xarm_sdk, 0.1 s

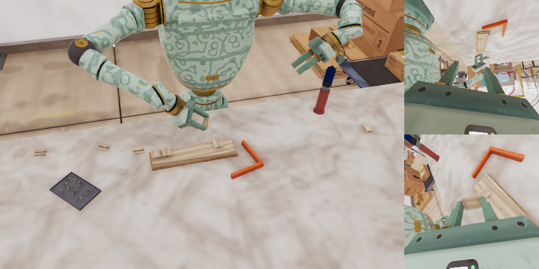R 453 -107 887, 0 74 -67, 85 -35 -39, 40. L 404 247 1033, 1 -78 -62, 95 -19 25, 58. Base. Camera 1365 -322 1711, -71 16 -69, 22 98 0
right.set_servo_cartesian([453.5, -107.3, 886.8, -149.8, -38.8, 47.5])
right.set_gripper_position(309)
left.set_servo_cartesian([403.8, 246.7, 1033.1, 158.0, 47.8, 62.3])
left.set_gripper_position(451)
base.move(0.0, 0.0, 0.0)

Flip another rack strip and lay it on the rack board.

right.set_servo_cartesian([456.8, -125.1, 877.5, -159.1, -34.5, 57.0])
right.set_gripper_position(231)
left.set_servo_cartesian([419.5, 294.6, 1016.7, 164.1, 42.1, 67.6])
